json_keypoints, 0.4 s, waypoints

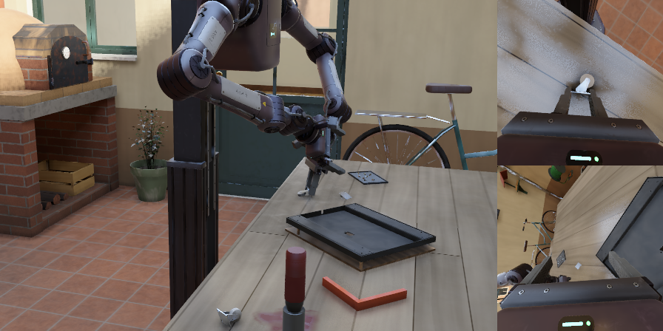R 344 -61 986, 55 67 -50, 12 -66 -75, 110. L 221 204 785, -19 -10 -98, -44 90 -1, 33. Base. Camera 531 -1649 1367, -26 93 -26, 96 28 1
{"right": {"points": [278.0, -141.0, 1046.5, 336.1, -18.1, 1034.4, 351.1, -103.5, 937.5]}, "left": {"points": [243.1, 216.1, 902.0, 209.0, 227.7, 784.5, 232.5, 180.5, 784.9]}, "base": [0.0, 0.0, 0.000]}

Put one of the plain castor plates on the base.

{"right": {"points": [278.0, -140.8, 1046.6, 338.4, -31.0, 1019.7, 348.9, -90.1, 952.7]}, "left": {"points": [245.1, 216.2, 928.6, 217.4, 212.4, 811.4, 227.0, 193.2, 811.7]}, "base": [0.1, 0.0, 0.000]}
